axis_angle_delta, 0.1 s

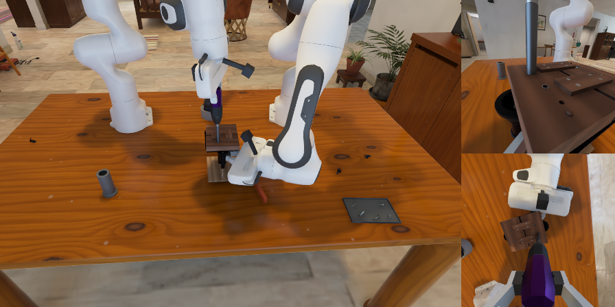R 435 15 327, 3 10 -99, 97 -26 0, 32. L 440 49 111, -42 -91 -6, -91 41 4, 2. Camera 1118 3 669, -78 6 -63, 7 100 1

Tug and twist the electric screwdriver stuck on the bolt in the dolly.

right position: -0.1 -0.9 -1.1; rotation: -0.26 0.97 -0.05 1.7; gripper: 2.4
left position: -0.1 -1.3 0.2; rotation: 0.92 -0.36 -0.15 1.4; gripper: 0.0
